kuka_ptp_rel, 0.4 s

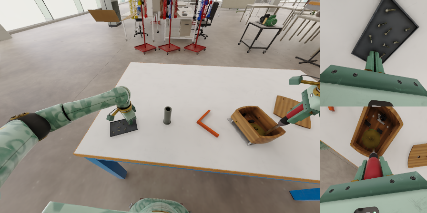R joints 78 74 -59 92 123 -122 -3, 483 -496 954, 4 -5 -100, 86 -50 6, 35. L joints 68 40 -73 94 99 -105 39, 508 214 775, 0 0 -100, 71 71 0, 2. Torso joints 264. Base. Head 6 48. Camera 175 8 1297, 67 6 -74, 10 -100 0

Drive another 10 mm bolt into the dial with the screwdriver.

R: PTP_REL {A1 -3.58, A2 6.09, A3 -0.22, A4 17.44, A5 -11.56, A6 8.00, A7 7.27}
R: GRIP(24.9)
L: PTP_REL {A1 -0.04, A2 0.03, A3 0.02, A4 -0.01, A5 -0.03, A6 0.04, A7 -0.06}
L: GRIP(4.8)
